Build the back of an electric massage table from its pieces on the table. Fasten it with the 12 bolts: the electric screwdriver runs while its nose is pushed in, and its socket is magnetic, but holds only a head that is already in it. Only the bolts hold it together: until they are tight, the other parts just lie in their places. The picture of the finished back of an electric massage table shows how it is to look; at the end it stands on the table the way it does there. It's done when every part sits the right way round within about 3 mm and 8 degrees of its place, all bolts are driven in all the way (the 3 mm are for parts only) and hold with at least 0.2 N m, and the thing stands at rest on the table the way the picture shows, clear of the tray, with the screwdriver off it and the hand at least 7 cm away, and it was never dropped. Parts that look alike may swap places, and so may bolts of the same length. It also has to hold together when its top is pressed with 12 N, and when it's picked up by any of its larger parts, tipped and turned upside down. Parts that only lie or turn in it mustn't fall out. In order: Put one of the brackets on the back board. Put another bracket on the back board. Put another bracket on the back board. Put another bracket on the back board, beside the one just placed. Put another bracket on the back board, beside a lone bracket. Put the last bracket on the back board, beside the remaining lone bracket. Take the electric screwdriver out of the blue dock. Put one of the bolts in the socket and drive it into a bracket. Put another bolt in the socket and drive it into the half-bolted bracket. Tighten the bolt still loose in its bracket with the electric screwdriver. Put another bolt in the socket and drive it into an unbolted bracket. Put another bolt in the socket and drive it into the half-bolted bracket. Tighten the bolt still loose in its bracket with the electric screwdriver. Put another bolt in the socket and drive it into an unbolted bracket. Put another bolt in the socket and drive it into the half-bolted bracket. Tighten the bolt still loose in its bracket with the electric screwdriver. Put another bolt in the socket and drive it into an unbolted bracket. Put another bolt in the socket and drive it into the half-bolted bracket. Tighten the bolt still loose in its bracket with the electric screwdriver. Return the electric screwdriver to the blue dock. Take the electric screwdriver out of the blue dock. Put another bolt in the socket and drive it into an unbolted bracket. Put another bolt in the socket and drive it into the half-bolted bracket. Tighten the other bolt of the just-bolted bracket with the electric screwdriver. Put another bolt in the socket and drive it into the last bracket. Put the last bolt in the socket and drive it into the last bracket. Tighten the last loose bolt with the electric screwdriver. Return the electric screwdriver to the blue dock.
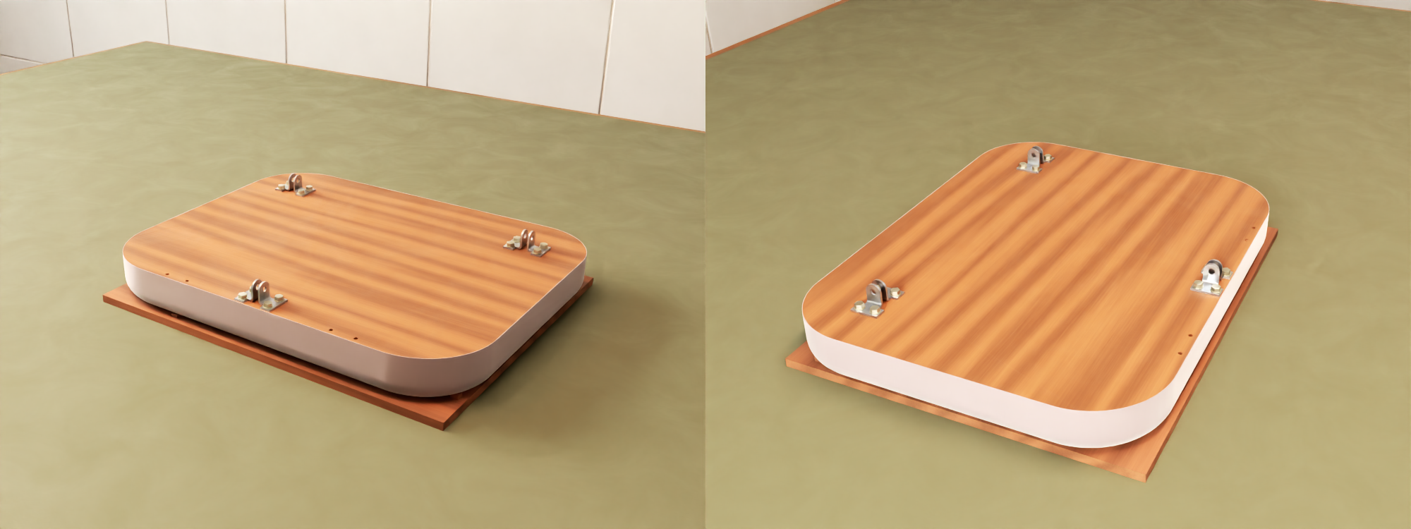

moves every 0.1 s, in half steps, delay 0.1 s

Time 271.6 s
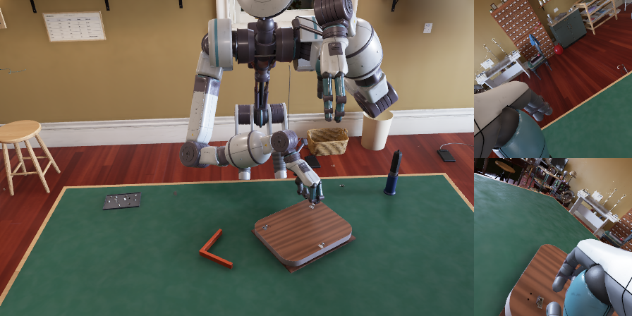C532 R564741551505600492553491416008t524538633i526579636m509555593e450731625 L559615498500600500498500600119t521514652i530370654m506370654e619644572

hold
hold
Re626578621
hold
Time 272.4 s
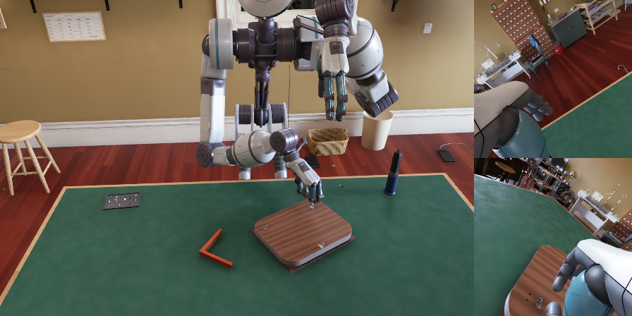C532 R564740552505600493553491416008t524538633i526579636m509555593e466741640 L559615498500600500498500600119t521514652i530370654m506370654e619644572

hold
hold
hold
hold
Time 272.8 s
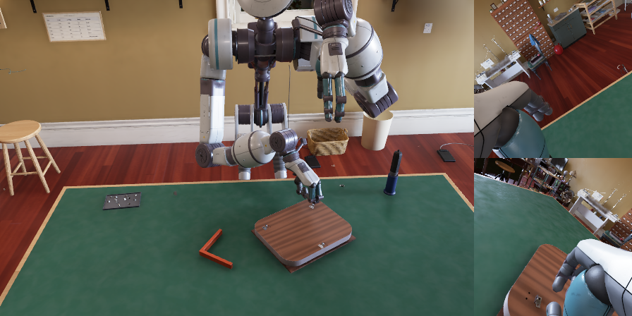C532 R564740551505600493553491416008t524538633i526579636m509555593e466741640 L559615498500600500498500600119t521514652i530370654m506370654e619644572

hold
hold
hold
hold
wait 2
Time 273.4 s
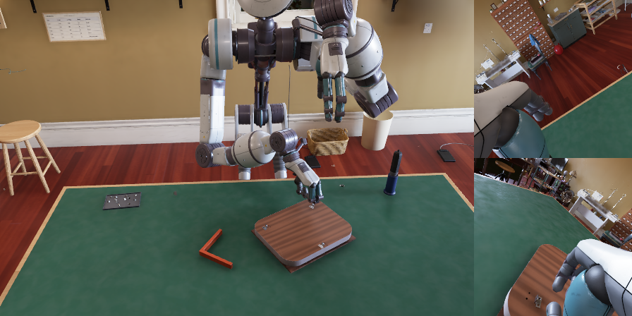C532 R564740551505600493553491416008t524538633i526579636m509555593e466741640 L559615498500600500498500600119t521514652i530370654m506370654e619644572

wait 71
R500496500
R498488501e489492482
R498474501e477482463
R498458499e470472444
R501448498e472466437
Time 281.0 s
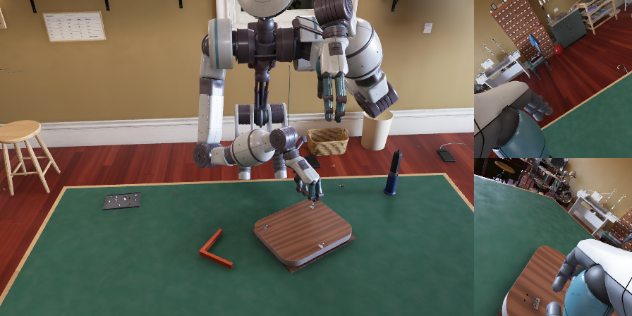C532 R563736552505600492553491416008t524538633i526579636m509555593e462738633 L559615498500600500498500600119t521514652i530370654m506370654e619644572

R501448498e472462435
R502456499e476464442
R500468500e482472455
R501480502
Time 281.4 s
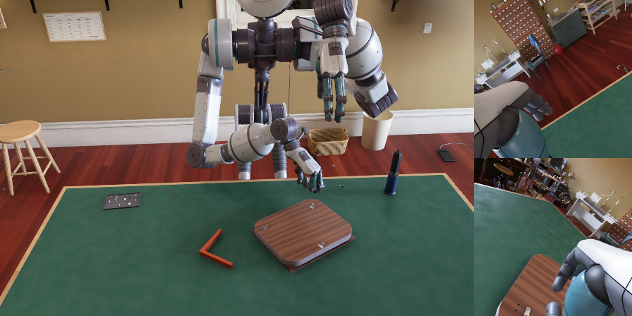C532 R563727551505600492553491416008t524538633i526579636m509555593e458732624 L559615498500600500498500600119t521514652i530370654m506370654e619644572

hold
hold
hold
hold
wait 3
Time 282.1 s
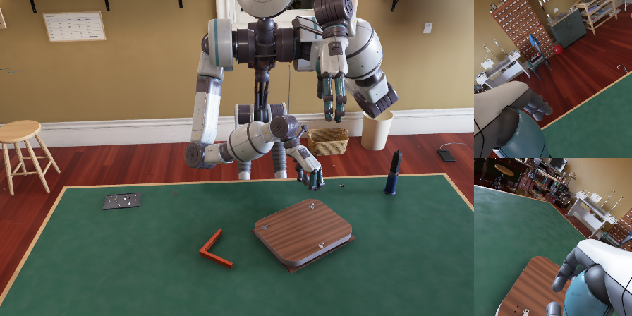C532 R563726552505600493553491416008t524538633i526579636m509555593e457731621 L559615498500600500498500600119t521514652i530370654m506370654e619644572

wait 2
R504500505e494494493
R514498519500498500500e490488486
R524498541498494501500e484482479
R534502563501490502500e478478473
R535508582502488501500e472470466
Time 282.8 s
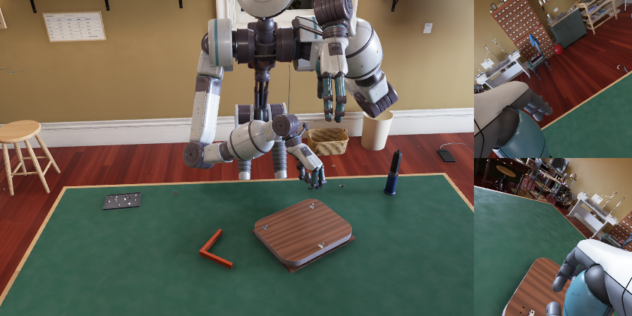C532 R566725556505600492554491417008t524538633i526579636m509555593e455729619 L559615498500600500498500600119t521514652i530370654m506370654e619644572

R532514595502488501500e469466463
R522524604505486503500e465462462
R513532606507486504500e465462464
R500534599510490506500e466462468
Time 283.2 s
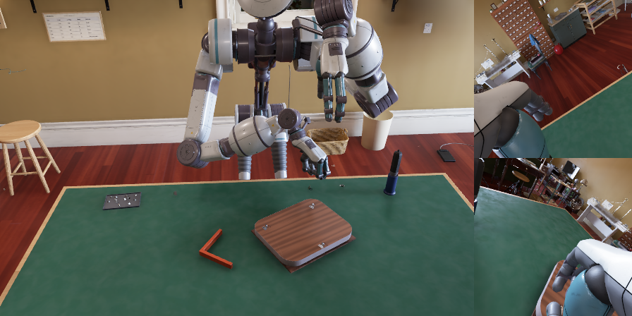C532 R572728574504600493561492421008t524538633i526579636m509555593e449722612 L559615498500600500498500600119t521514652i530370654m506370654e619644572

R492532585510492506500e470466473
R487526566509494504500e475472478
R491518542507496502500e484482486
R495510520
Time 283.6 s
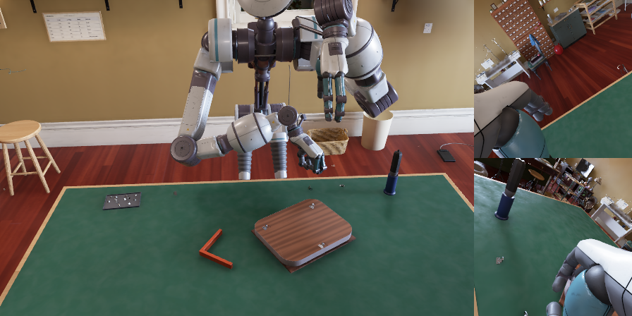C532 R571735593500600499566499425008t524538633i526579636m509555593e442715606 L559615498500600500498500600119t521514652i530370654m506370654e619644572

hold
hold
R500500500
hold
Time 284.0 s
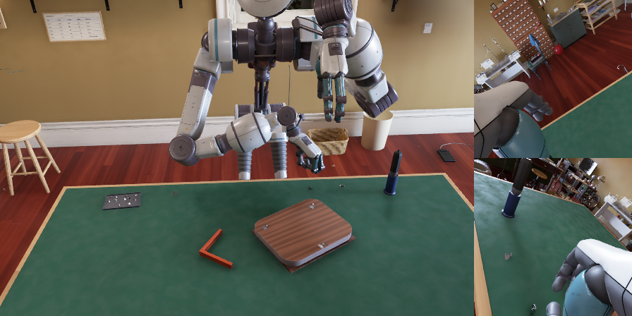C532 R571736595500600500567500425008t524538633i526579636m509555593e442715606 L559615498500600500498500600119t521514652i530370654m506370654e619644572

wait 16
Rt500502500i500497500
R500498500499506502500t501500500i500499499
R500500500497516505500t500502499i500497498m500500499
R502508501494528508500t500504498i500496498m500499496
R505518503491538513500t500504499
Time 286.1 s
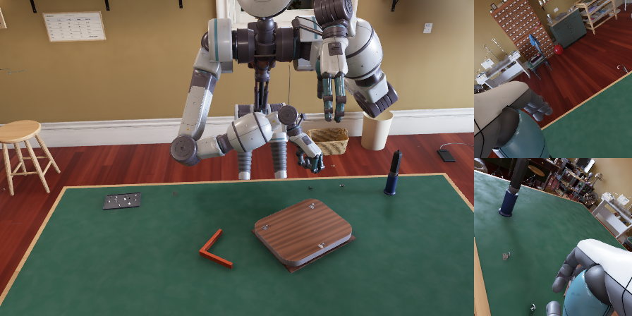C532 R570736594498600499561500421005t524539633i527576634m509555592e446717607 L559615498500600500498500600119t521514652i530370654m506370654e619644572

R505528503488546518500i500498500m500500496e581530509
R505532503488548518500t500502500i500499500m500500496
R504524501492536515500t500502500i500498500m500500496
R502514501496520509500m500500496
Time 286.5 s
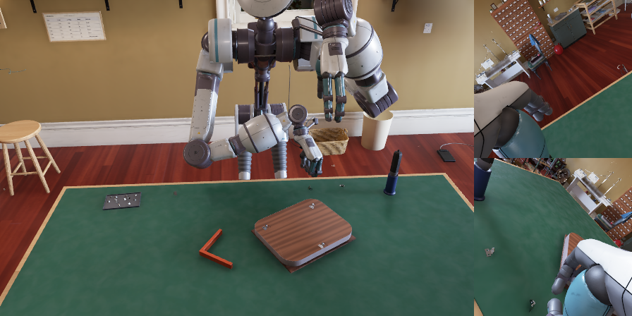C532 R571741595487599495534499406000t524543632i527573634m509554586e460723609 L559615498500600500498500600119t521514652i530370654m506370654e619644572

R500510500498512507500t500499501i500502501m500500507
R500512500497512505500m500501508
R504508501497510503500m500501507e522512513
R511506501497508503500i500501501e531546562
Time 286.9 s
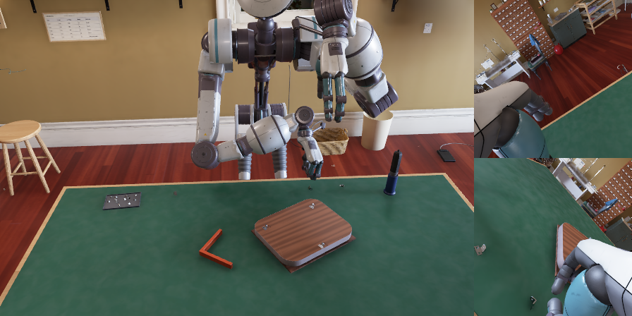C532 R571743595483598495526499403000t524543633i527574634m509554591e464724610 L559615498500600500498500600119t521514652i530370654m506370654e619644572

R506508500499510504500e543580621
R499512502500512506500e547582634
R494512502498512507500e539556603
R498512499495512505500e539538581
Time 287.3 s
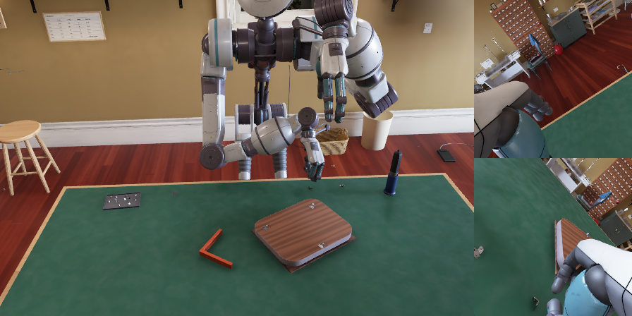C532 R572745595480598496519500402002t524543633i527575635m509555593e472736629 L559615498500600500498500600119t521514652i530370654m506370654e619644572

R501518496496520509500e562540605
R503528497497530513500e585540628
R504526501497530513500e583526612
R502518501494522510500e557512573
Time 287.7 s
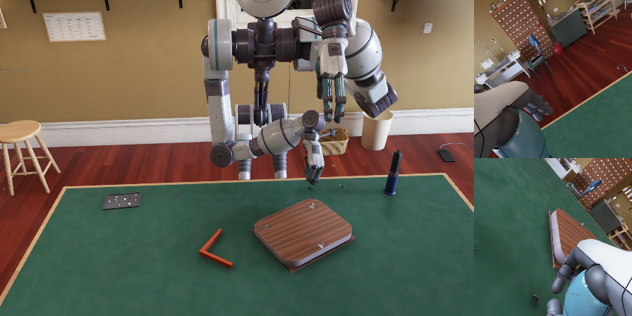C532 R571749594473596500501500400002t524543633i527575635m509555593e488745655 L559615498500600500498500600119t521514652i530370654m506370654e619644572

R500510500496512507500
Re511502516
hold
hold
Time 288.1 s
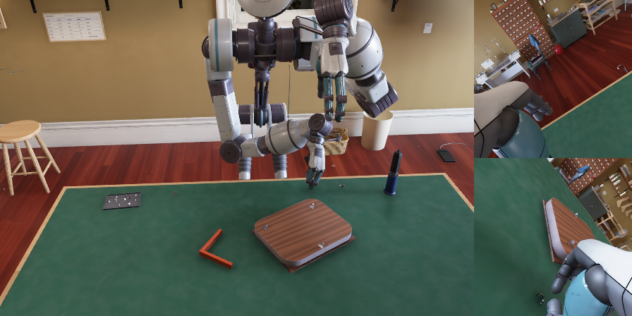C532 R571751594469595501494499400002t524543633i527575635m509555593e493746660 L559615498500600500498500600119t521514652i530370654m506370654e619644572

hold
hold
hold
hold
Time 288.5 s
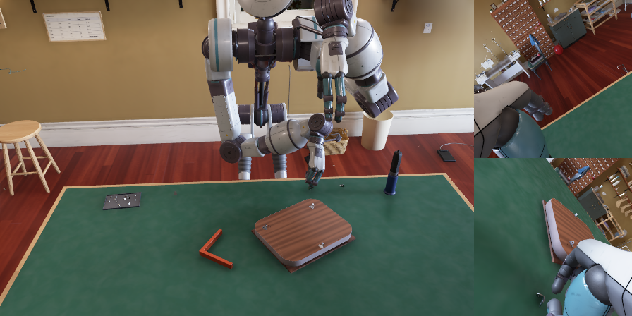C532 R571751594469595500494498400002t524543633i527575635m509555593e492746660 L559615498500600500498500600119t521514652i530370654m506370654e619644572

hold
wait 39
R501504498
R505506495
R509512493
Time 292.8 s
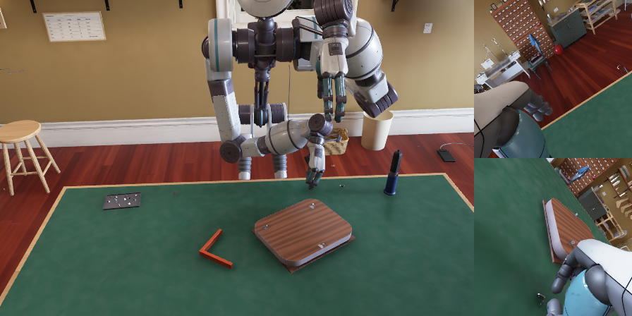C532 R572752594469595500494498400002t524543633i527575635m509555593e493746660 L559615498500600500498500600119t521514652i530370654m506370654e619644572

R510516491
R511522493
R509524493498500499500
R503522497
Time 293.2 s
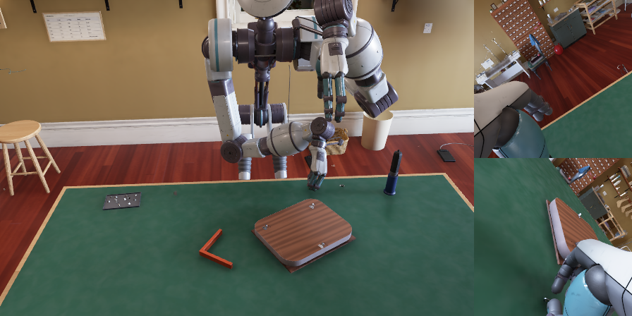C532 R574756592469595500494498400002t524543633i527575635m509555593e494746661 L559615498500600500498500600119t521514652i530370654m506370654e619644572

R500518500
R500516500
Rt500502501i500498500
R500502500t500505500i500495500
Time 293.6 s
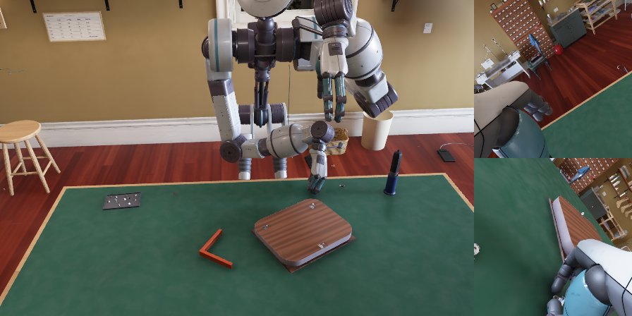C532 R574759592469595499494497400001t524543633i527574635m509555593e493746662 L559615498500600500498500600119t521514652i530370654m506370654e619644572

Ri500495500
Rt500504500i500495500
Rt500503500i501495500
Rt500503500i501496500
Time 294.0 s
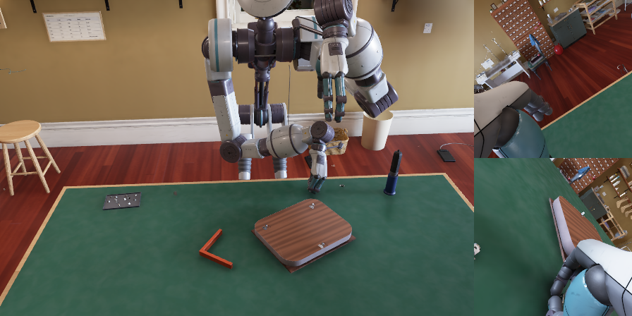C532 R574759592470595499494497400000t524548633i527569636m509555593e493746662 L559615498500600500498500600119t521514652i530370654m506370654e619644572

Rt500504500
Rt500501499i500498499m500499499
Rt500501499i500497499m500499496
Rt500501499
Rm500500496
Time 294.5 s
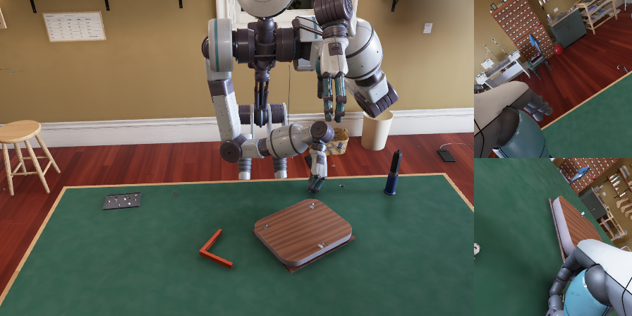C532 R574759592470595499494497400000t524549633i528566636m509554590e493746662 L559615498500600500498500600119t521514652i530370654m506370654e619644572

Rm500500497
Rm500500497
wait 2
R500500500501500496500
R498498499499498488500
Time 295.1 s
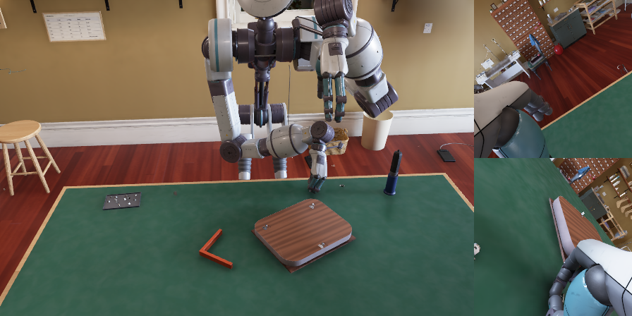C532 R574759592470596500494498400000t524549633i528566636m509554586e492746662 L559615498500600500498500600119t521514652i530370654m506370654e619644572

R496496499499498480500
R494492502499500473500
R494492502499500465500
R494492502498498461500
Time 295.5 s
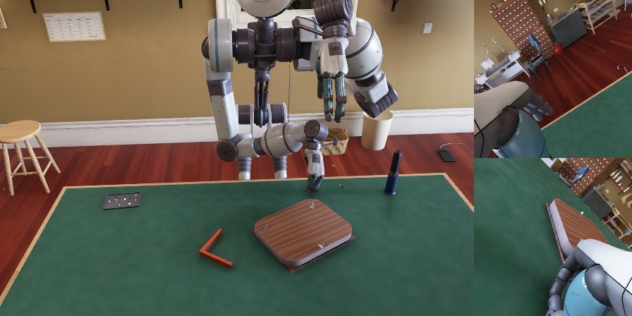C532 R574758592485599499494498400000t524549633i528566636m509554586e489747666 L559615498500600500498500600119t521514652i530370654m506370654e619644572

R494494500497498459500
R494496500497500459500
R494498500497500459500
R494498500497500459500
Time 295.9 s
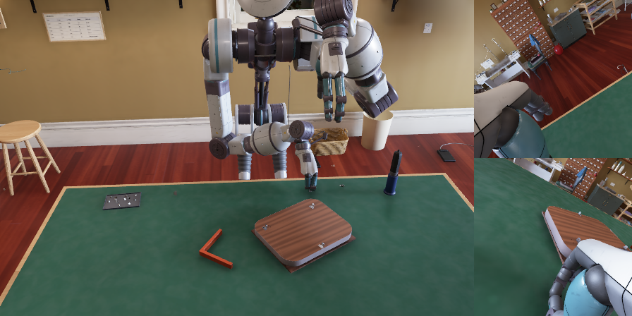C532 R574756592516599497494498400000t524549633i528566636m509554586e477749678 L559615498500600500498500600119t521514652i530370654m506370654e619644572

R494498500497498457500
R496500501497498457500
R494504502497500457500
R494504502497500459500
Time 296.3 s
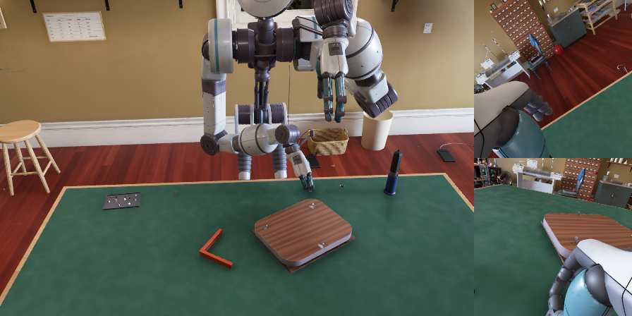C532 R574756592544590496494498400000t524549633i528566636m509554586e465749687 L559615498500600500498500600119t521514652i530370654m506370654e619644572

R496506501497500459500
R496506499497498459500
R496508499498500463500
R496508501498500469500
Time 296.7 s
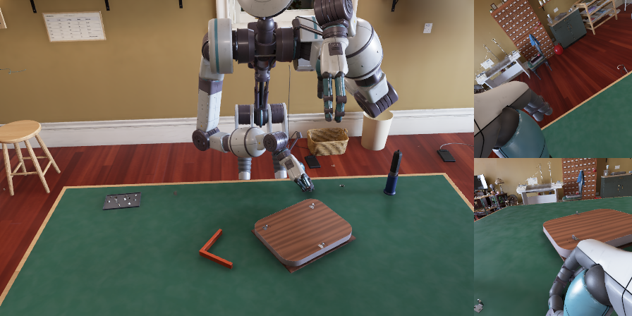C532 R574756592564577495495498400000t524549633i528566636m509554586e457748693 L559615498500600500498500600119t521514652i530370654m506370654e619644572

R498506501498500478500
R500504500498500486500
R499500498500500492500t500498499i500502499m500500502
R500502500t500493500i499508499m499501504
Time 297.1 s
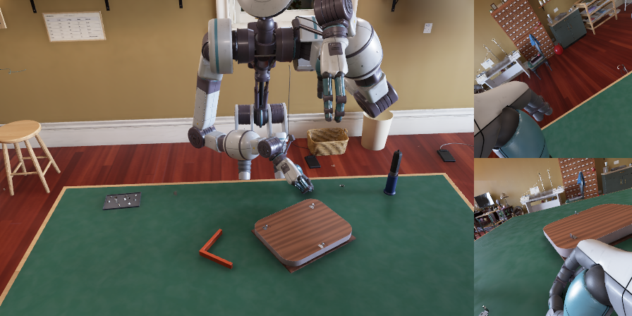C532 R575756592574567494494498400000t524549633i528566636m509554586e451746697 L559615498500600500498500600119t521514652i530370654m506370654e619644572

Rt500491501i498511500m499502505
Rt500493500i499509500m500500503
Rt500496500m500500502
Rm500500502
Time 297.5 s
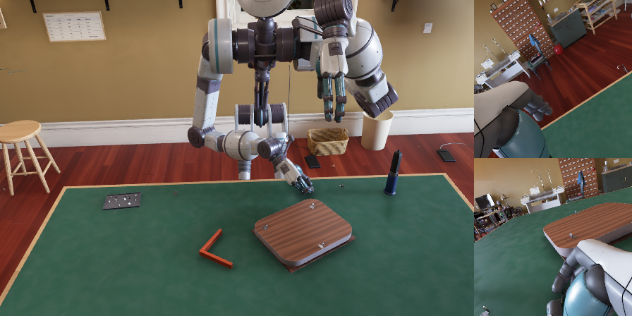C532 R574756592575566495494498400005t524540633i526577635m509555591e451746697 L559615498500600500498500600119t521514652i530370654m506370654e619644572

Rm500500502
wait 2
R500498500
R500494500
R500488500t500499500i499501500
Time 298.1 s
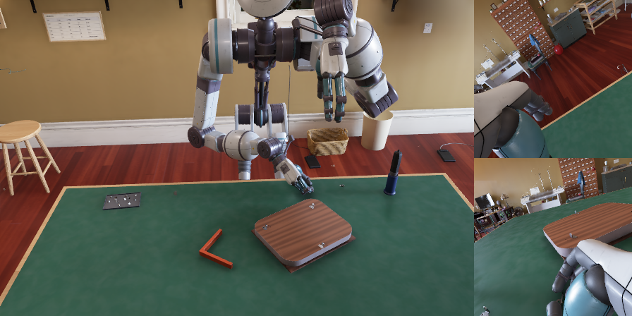C532 R574756592574567495494498400006t524539633i526577635m509555593e451746697 L559615498500600500498500600119t521514652i530370654m506370654e619644572

R501480498499496502500
R501474498500488506500i500501500
R501470496499478513500
R500474494499470519500
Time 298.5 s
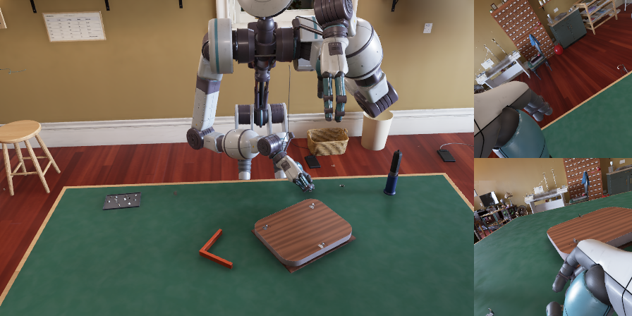C532 R575752592573569498500498400008t524538633i526578635m509555593e450746693 L559615498500600500498500600119t521514652i530370654m506370654e619644572

R500478494498464521500
R500484494496464522500
R500486494495464520500
R500488494495464518500
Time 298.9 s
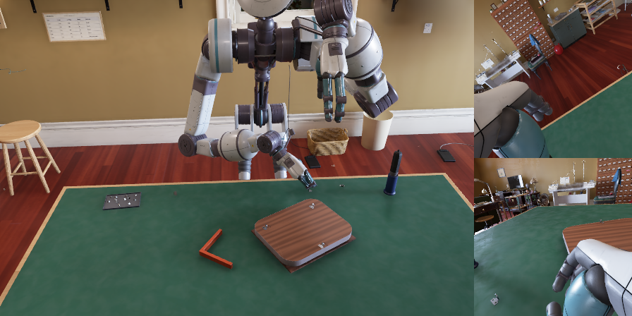C532 R574748591559580513526496404008t524538633i526578635m509555593e441743667 L559615498500600500498500600119t521514652i530370654m506370654e619644572

R498488494493462519500
R498492494491462519500
R498494492491464519500
R496496493490464517500
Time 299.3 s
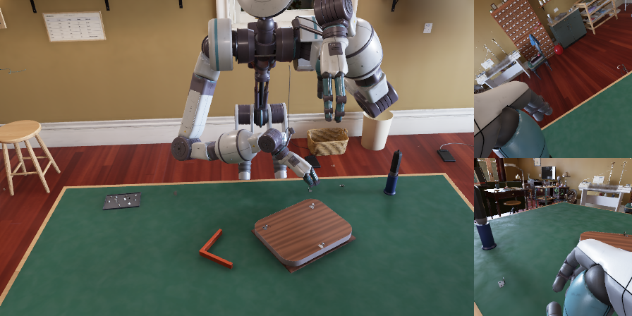C532 R573747591543588520550495414008t524538633i526578635m509555593e436737648 L559615498500600500498500600119t521514652i530370654m506370654e619644572

R496496493488464516500
R498498494486464516500
R498502494485464514500
R496504495485464514500
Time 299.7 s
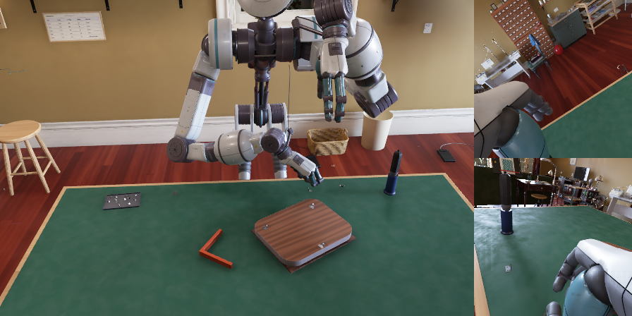C532 R572747590530593520568494427008t524538633i526578635m509555593e434732637 L559615498500600500498500600119t521514652i530370654m506370654e619644572

R496506495485466512500
R497506497484466511500
R498508499482464511500
R499506498482464509500
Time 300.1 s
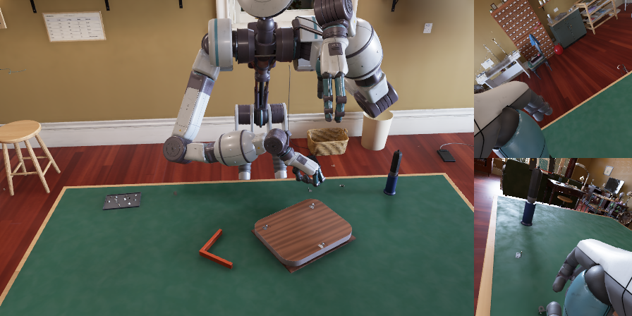C532 R571749588515598513586493450008t524538633i526578635m509555593e433724623 L559615498500600500498500600119t521514652i530370654m506370654e619644572

R500508500481466507500
R501510502481466505500
R499510502481466505500
R498510501481466505500
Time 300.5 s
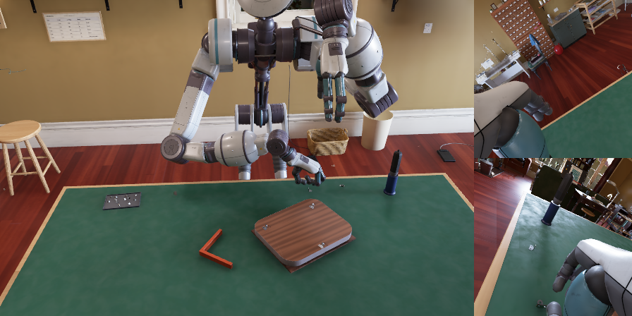C532 R571750588509600503595492470008t524538633i526578635m509555593e432720618 L559615498500600500498500600119t521514652i530370654m506370654e619644572

R499510502480466503500
R498508501482468501500
R499508502485474500500
R501506502489482499500
